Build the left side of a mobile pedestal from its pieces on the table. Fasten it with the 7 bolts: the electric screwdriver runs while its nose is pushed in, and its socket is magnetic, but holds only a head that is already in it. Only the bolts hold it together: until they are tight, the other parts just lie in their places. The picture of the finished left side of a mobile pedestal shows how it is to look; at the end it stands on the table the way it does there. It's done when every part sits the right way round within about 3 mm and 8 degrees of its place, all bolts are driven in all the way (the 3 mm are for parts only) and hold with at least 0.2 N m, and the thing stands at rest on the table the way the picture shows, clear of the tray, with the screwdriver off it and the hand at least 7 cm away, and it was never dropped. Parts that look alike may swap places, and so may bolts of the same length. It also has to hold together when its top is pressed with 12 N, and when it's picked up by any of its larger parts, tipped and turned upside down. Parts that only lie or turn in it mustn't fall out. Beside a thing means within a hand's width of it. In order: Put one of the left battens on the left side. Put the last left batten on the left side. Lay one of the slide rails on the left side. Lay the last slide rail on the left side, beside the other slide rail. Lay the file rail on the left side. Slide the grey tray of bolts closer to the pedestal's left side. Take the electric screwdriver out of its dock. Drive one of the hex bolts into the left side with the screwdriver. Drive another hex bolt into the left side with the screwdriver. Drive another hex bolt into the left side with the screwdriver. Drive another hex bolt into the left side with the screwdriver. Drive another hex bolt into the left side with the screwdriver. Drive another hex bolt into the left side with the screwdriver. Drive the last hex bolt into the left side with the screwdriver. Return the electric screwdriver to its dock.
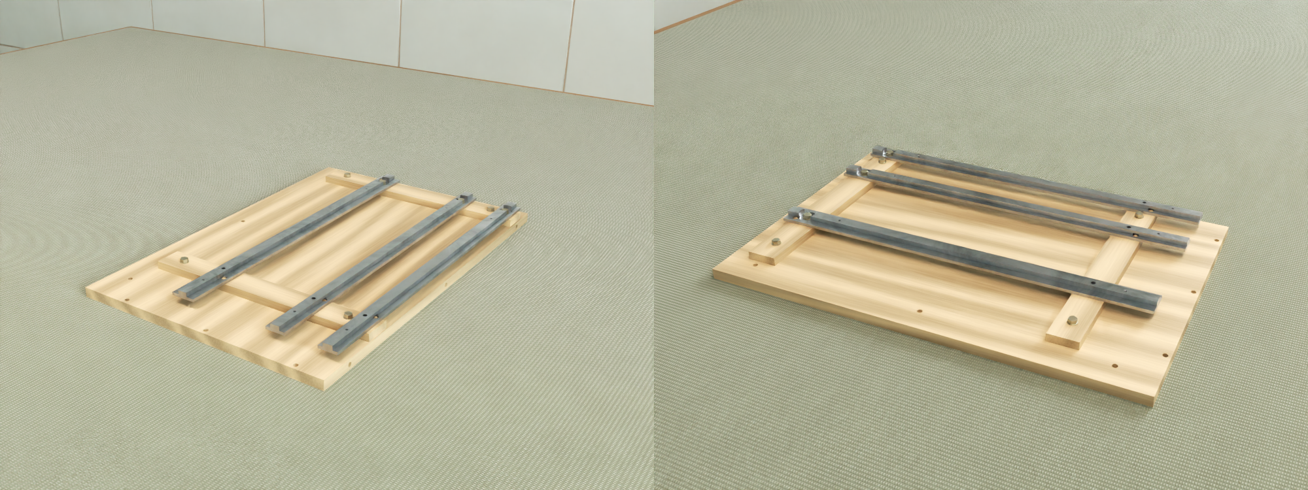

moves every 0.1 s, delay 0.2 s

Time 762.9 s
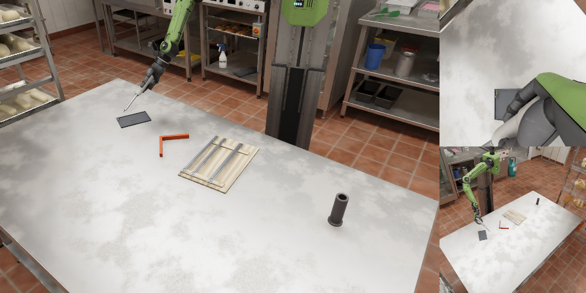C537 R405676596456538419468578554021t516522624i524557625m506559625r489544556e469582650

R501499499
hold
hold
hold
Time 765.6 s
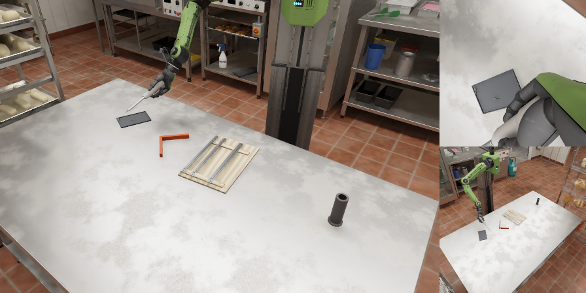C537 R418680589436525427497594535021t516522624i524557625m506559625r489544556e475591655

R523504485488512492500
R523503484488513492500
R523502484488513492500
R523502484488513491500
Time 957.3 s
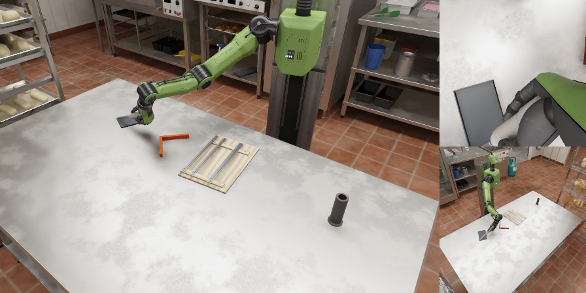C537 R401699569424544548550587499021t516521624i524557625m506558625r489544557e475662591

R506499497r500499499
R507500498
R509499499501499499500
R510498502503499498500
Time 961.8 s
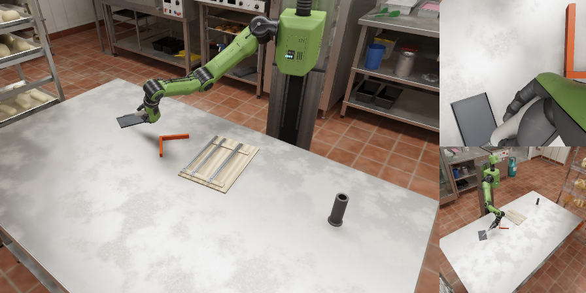C537 R411693562426544551547588491022t516521624i524557625m506558625r489544557e478664589

R518490466486512505500
R519490467486512505500
R520490468486512504500
R520490469486513504500
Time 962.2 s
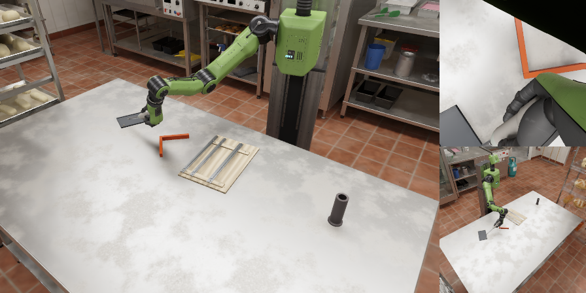C537 R418689549432549554536587466022t516521624i524557625m506558625r489544557e481663582

R520489470486513504500
R520489470486513503500
R519489471486513503500
R519489472485513502500
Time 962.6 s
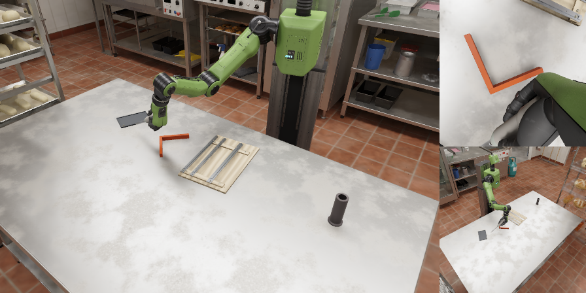C537 R426685536439557556523579444022t516521624i524557625m506558625r489544557e485663575

R519489474486513502500
R518489475486513501500
R518489475486513501500
R518489475486513500500
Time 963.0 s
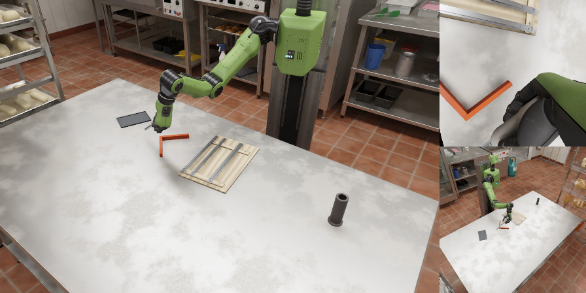C537 R435681525448567554508566425022t516521624i524557625m506558625r489544557e488662570

R519489475486513499500
R519489476486513499500
R519490476486513498500
R518490477486513498500
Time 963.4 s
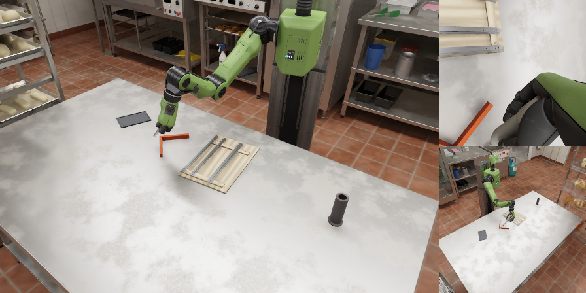C537 R442678514458577548492550414022t516521624i524557625m506558625r489544557e492662566

R519490477486513497500
R519489477486512497500
R519489477486512496500
R519490478486513495500
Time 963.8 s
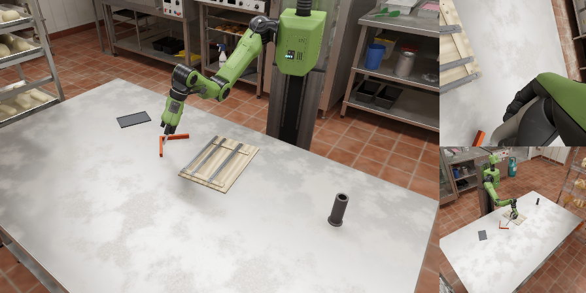C537 R450674504470587538477532408022t516521624i524557625m506558625r489544557e496662562

R519491478486512495500
R518492478486512495500
R517493479486511494500
R517494480487510494500
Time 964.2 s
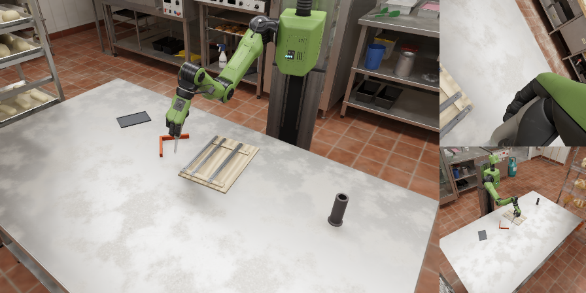C537 R458671494481595524462515409022t516520624i524557625m506558625r489544557e500662559

R515495484490508495500
R512496488492506496500
R508497492494504497500
R507498494495503498500
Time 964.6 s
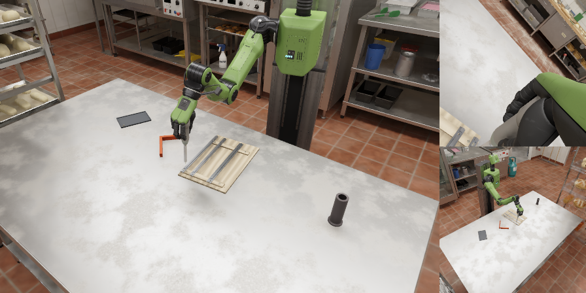C537 R465669486491599509450504413022t516520624i524557625m506558625r489544557e503663557

R505498496496503498500
R504498496497502498500
R504500496498502498500
R504501496498502499500
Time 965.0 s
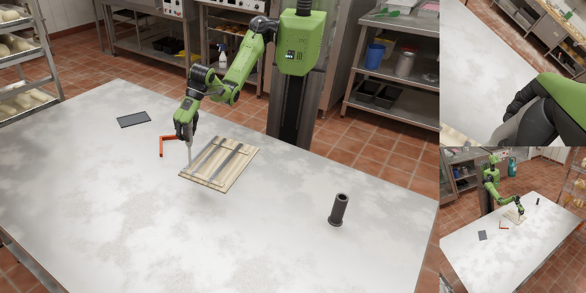C537 R468669483495600503446500416022t516520624i524557625m506558625r489544557e504664557

R502501498498501499500
hold
hold
hold
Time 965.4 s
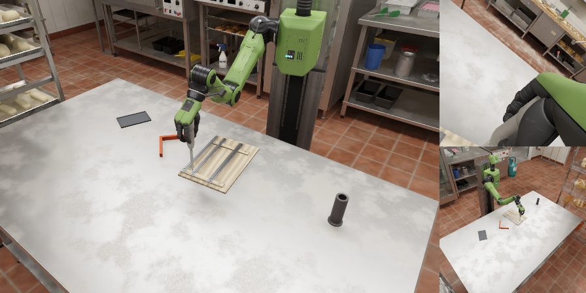C537 R469669482497600500444498417022t516520624i524557625m506558625r489544557e505664557

hold
hold
hold
hold
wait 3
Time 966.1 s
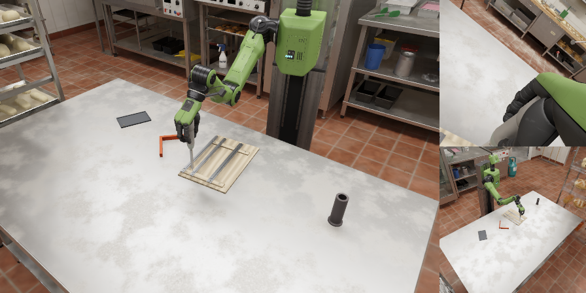C537 R469669482497600500444498417022t516520624i524557625m506558625r489544557e505664557

hold
hold
hold
R501499500
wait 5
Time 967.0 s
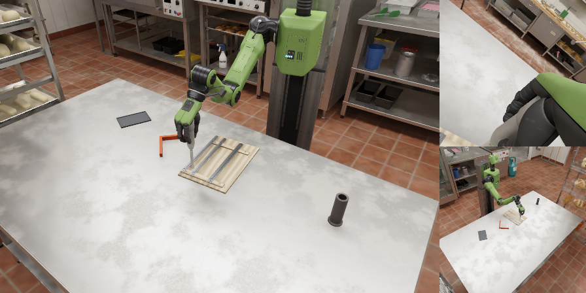C537 R469670482497600500444498417022t516520624i524557625m506558625r489544557e505664557

hold
hold
hold
hold
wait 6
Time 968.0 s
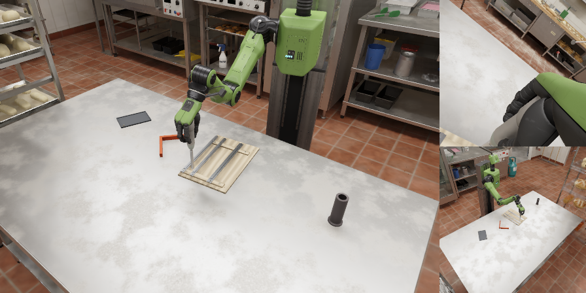C537 R469669482497600500444498417022t516520624i524557625m506558625r489544557e505664557

R500500500500500500500
R500503500
R500505501
R500505501
R501503501
hold
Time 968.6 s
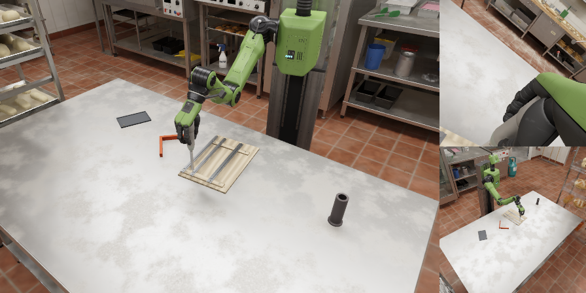C537 R469671482497600500444498417022t516520624i524557625m506558625r489544557e505665558

R501501500
R500502500
R500502500
hold
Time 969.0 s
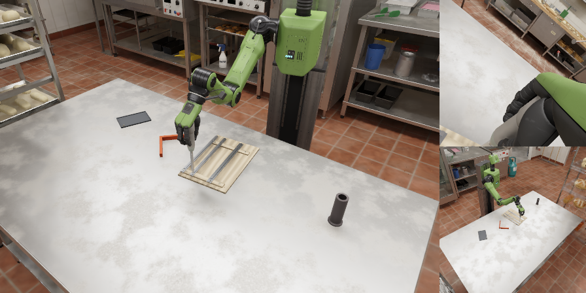C537 R469673482497600500444498417022t516520624i524557625m506558625r489544557e506666558

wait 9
R500501500
hold
R500501501
R499499501
